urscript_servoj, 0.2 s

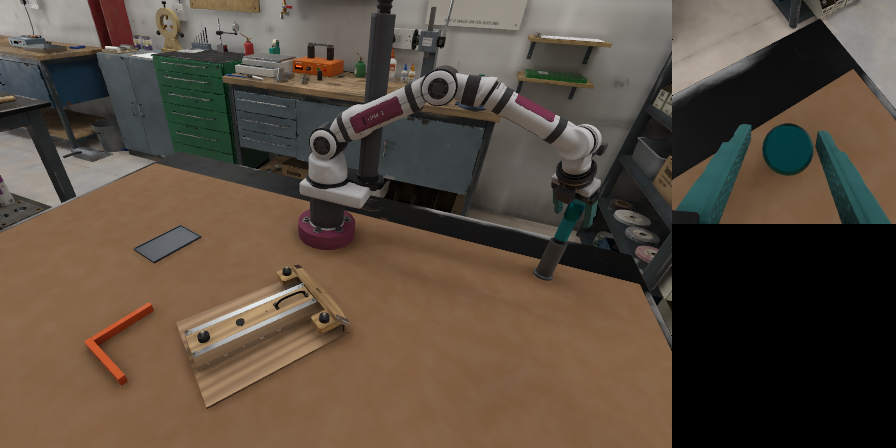R joints -88 51 59 17 63 92, -87 606 185, -44 33 -83, 61 79 0, 60. Camera 785 337 599, -78 -30 -55, -39 92 4
servoj([-1.5338, 0.8906, 1.0317, 0.2985, 1.1007, 1.5982])
rq_move(63)

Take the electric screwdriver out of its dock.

servoj([-1.5350, 0.8914, 1.0311, 0.3025, 1.0968, 1.5984])
